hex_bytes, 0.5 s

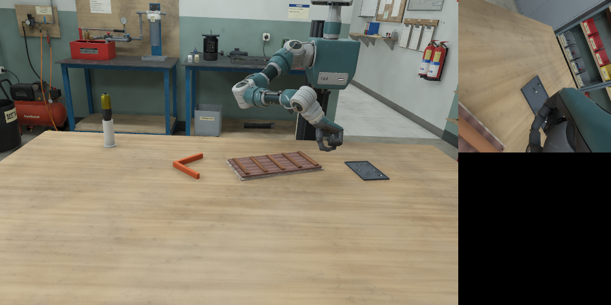R 379 461 1145, 14 94 -30, 91 -1 41, 0, tips 17 39 106, 19 52 108, 6 43 71, -10 41 63, -21 40 57. Base. Camera 527, 2 38 92, 100 -4 0

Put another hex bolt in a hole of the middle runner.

846378794AB6358C2DFEF8008008008008008008008008008007F380C800800800800800800
